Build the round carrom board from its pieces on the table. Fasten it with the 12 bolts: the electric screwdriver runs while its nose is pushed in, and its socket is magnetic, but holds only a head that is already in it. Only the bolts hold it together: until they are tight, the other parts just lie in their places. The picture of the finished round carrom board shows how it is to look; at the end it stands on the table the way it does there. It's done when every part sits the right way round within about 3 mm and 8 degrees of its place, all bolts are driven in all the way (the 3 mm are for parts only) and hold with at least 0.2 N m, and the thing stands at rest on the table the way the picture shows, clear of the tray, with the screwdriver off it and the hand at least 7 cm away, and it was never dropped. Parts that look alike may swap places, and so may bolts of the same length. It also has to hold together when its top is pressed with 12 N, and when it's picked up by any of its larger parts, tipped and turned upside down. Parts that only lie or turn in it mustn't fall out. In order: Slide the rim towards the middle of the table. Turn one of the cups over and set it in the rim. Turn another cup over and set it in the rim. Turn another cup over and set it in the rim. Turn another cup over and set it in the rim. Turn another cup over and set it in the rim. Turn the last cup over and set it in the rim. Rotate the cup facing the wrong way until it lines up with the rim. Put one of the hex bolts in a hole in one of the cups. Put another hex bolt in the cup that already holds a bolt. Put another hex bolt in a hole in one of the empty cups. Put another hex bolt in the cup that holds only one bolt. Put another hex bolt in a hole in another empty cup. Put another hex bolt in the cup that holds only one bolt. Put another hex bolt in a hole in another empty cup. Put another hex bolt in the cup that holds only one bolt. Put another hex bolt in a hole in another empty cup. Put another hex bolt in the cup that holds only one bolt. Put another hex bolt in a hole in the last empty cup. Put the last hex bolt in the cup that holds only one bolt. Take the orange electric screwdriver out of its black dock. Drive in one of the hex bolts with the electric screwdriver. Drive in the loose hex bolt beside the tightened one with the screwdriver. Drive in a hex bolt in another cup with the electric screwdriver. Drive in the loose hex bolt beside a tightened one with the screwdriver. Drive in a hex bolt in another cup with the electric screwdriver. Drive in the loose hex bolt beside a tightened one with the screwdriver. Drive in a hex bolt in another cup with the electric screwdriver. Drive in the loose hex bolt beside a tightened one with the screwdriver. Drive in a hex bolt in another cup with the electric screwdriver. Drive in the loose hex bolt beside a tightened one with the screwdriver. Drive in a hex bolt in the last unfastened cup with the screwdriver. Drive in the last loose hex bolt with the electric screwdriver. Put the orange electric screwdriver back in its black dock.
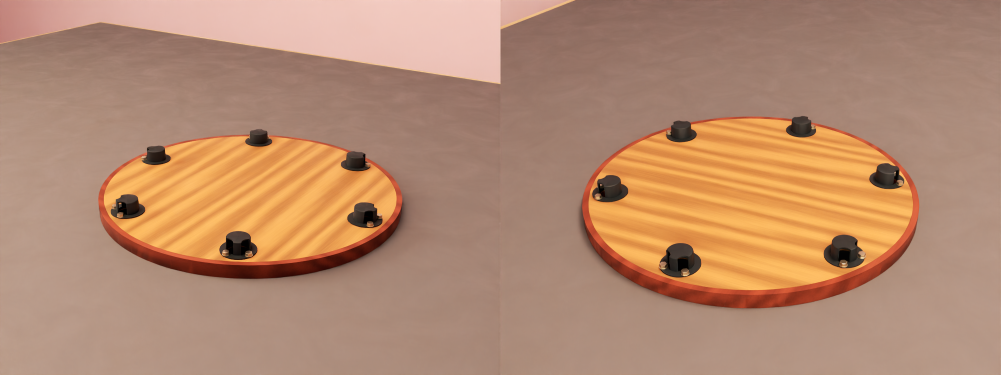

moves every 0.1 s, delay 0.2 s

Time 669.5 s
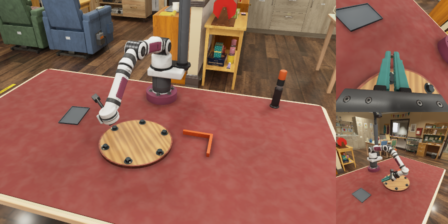C533 R436667494473557578580468551006

R510500478493486489500
R510500478493486489500
R511500478494485489500
R511500477494485489500
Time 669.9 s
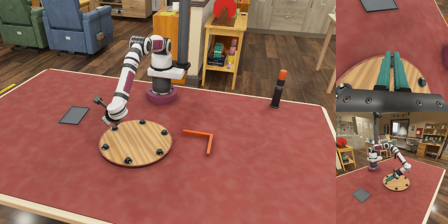C533 R440667485468568566561462569006

R511499477494485489500
R510499478493485488500
R510499478493485488500
R510499477494485489500
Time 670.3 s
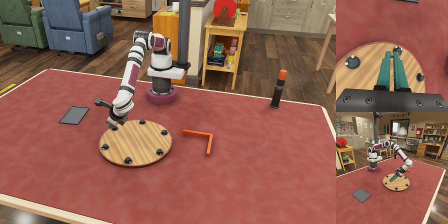C533 R444667475467578553538460583006

R510499476494485489500
R511500477493486489500
R511500478493486489500
R511501478494485488500
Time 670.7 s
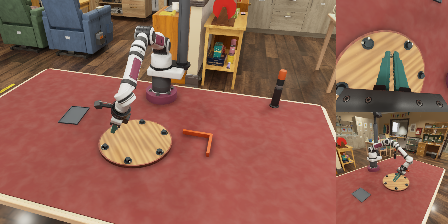C533 R448666466470587539513464592006

R510500477494485488500
R510500477493485489500
R511499478493485489500
R511500478494485488500
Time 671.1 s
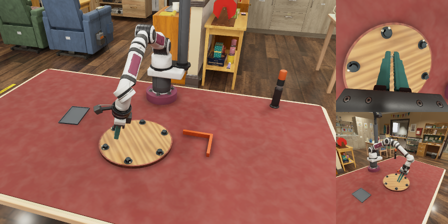C533 R453666456478594525488472595006

R510501477494486488500
R509501477493486489500
R509501477493485489500
R509503477494485489500
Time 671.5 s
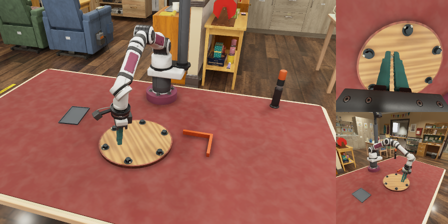C533 R457666447490599513465484592006

R509506478494486489500
R507512482494488490500
R505520487496492493500
R503521492498495496500
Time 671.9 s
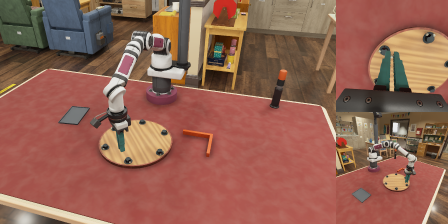C533 R460668439501600505447496585006

R501517496499498498500
R500510499
R500505500
hold
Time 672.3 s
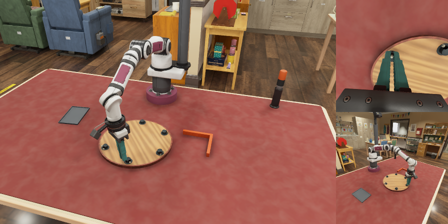C533 R461675435508600502440504580006

hold
hold
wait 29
R499502500
R499504499
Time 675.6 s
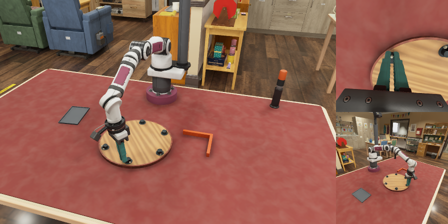C533 R461676435508600501440504580006

R499504499
R500503500
R500503500
hold
